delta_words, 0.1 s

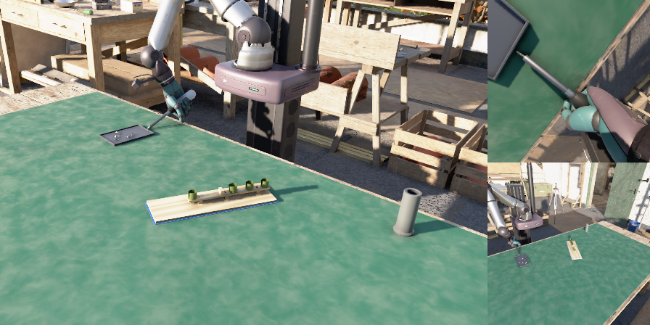R -156 574 1484, 75 44 -50, -12 83 55, 0, tips 35 65 102, 20 38 68, 6 37 68, -9 32 64, -22 31 61. Base. Camera 604, 2 44 90, 100 -5 0

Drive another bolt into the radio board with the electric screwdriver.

R right 0 tipaway 0t499504497i501508487m500508489r500510491l500509488 B500500500
